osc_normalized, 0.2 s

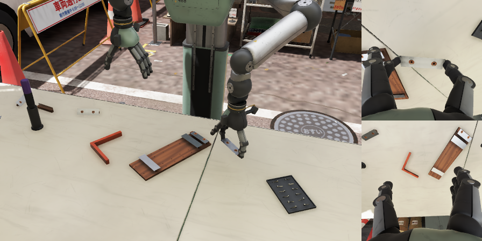R 575 -116 319, 0 0 -100, 0 100 0, 126, tips 0 -75 145, 23 74 147, 0 74 147, -23 74 147. L 577 263 84, 0 -1 -100, 71 71 -1, 91, tips 0 56 145, 23 -89 140, 0 -53 147, -23 -89 140. Base. Camera 1525 361 808, -80 -24 -56, -29 96 1

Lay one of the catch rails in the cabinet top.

[0.000, 0.000, 0.000, 0.000, 0.000, 0.000, -1.00, 0.000, 0.000, 0.000, 0.000, 0.000, 0.000, 0.000, 0.000, 0.000, 0.000, 0.000, 0.000, 0.011, -0.278, -0.003, 0.003, -0.002, 0.076, -0.21, 0.000, 0.000, 0.000, 0.000, 0.000, 0.000, 0.000, 0.000, 0.000, 0.000, 0.000, 0.000, 0.000, 0.000, 0.000]
